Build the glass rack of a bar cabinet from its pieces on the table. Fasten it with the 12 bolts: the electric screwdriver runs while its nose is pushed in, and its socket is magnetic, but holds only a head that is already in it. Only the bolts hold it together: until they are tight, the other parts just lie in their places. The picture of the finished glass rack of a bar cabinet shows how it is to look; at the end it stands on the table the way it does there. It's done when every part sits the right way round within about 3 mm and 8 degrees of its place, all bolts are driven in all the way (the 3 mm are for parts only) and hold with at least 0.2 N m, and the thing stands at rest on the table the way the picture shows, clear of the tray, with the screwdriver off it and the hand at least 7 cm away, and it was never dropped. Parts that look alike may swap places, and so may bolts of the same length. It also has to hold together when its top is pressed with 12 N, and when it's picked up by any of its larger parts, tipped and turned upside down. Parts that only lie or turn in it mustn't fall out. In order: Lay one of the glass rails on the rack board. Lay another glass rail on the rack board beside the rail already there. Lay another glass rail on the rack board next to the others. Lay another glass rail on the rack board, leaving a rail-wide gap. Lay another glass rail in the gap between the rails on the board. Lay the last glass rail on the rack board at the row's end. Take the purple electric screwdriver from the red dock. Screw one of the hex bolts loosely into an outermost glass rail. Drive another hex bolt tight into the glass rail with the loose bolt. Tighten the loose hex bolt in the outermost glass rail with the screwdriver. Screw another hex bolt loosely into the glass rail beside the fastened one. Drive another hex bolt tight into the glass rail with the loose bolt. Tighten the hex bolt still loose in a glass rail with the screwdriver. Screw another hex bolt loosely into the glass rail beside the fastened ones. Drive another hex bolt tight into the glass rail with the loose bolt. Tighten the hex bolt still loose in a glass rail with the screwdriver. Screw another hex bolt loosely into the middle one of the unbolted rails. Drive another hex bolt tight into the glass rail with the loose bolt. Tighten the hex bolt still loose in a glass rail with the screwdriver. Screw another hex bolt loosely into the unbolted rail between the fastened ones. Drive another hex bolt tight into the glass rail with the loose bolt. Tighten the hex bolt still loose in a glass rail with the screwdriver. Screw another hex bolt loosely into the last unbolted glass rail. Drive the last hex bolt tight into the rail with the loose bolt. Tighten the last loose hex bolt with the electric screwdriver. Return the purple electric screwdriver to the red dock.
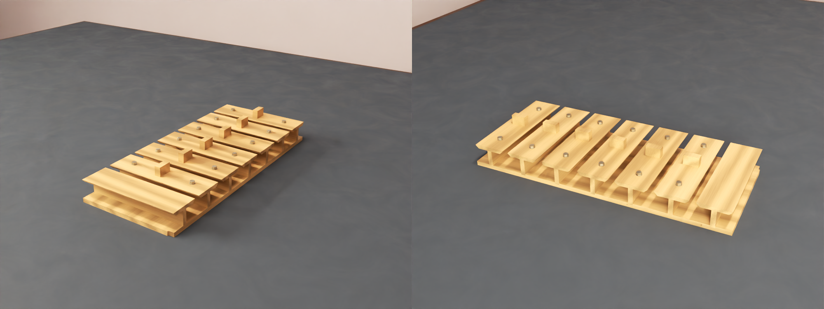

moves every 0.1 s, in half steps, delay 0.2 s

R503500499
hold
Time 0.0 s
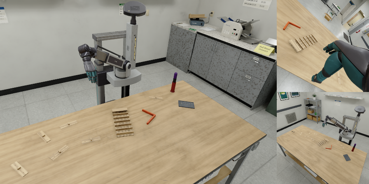C533 R421686578500600500554500416093t515490622i521603619m504605623r487605619l472601598e414649618

hold
hold
hold
hold
hold
R501500498
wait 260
R503494499
R503484499
R503476499
R501468498
R501460498e500456500
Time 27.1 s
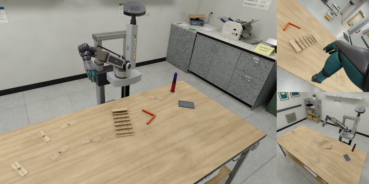C533 R422683578500600500554500416093t515490622i521603619m504605623r487605619l472601598e414646618

R503450499e501446503
R503444499e501440503
R501442498e501436503
R501436498e501430503
